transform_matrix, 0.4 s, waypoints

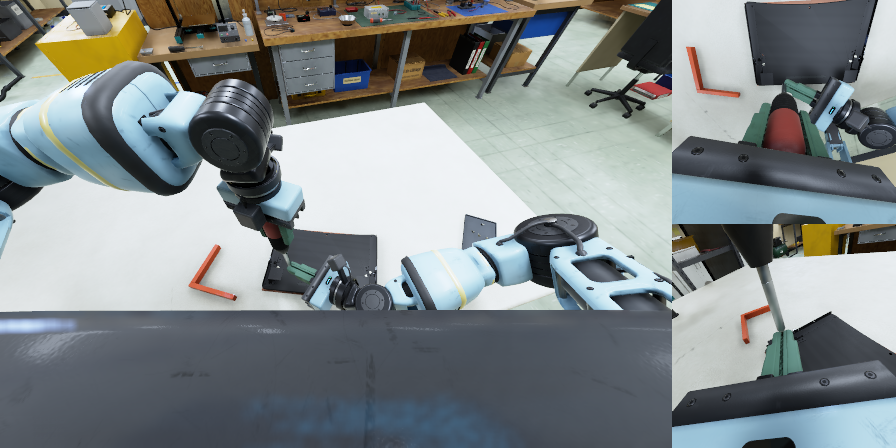R 357 97 872, 48 83 -27, 87 -50 0, 2. L 364 107 1019, -1 1 -100, -36 -93 0, 36. Base. Head 0 56. Camera 150 0 1366, 56 0 -83, 0 -100 0
right matrix: 0.137 0.866 0.481 0.357 0.238 -0.501 0.832 0.097 0.962 0.001 -0.275 0.872; gripper: 0.002
left matrix: 0.933 -0.360 -0.013 0.364 -0.360 -0.933 0.009 0.107 -0.016 -0.003 -1.000 1.019; gripper: 0.036
base: 0.000 0.000 0.000
head: -0.001 0.978

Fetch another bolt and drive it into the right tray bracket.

right matrix: 0.134 0.865 0.483 0.358 0.236 -0.501 0.833 0.098 0.963 0.002 -0.271 0.873; gripper: 0.000
left matrix: 0.828 -0.561 -0.018 0.366 -0.561 -0.828 0.010 0.108 -0.020 0.002 -1.000 1.021; gripper: 0.000
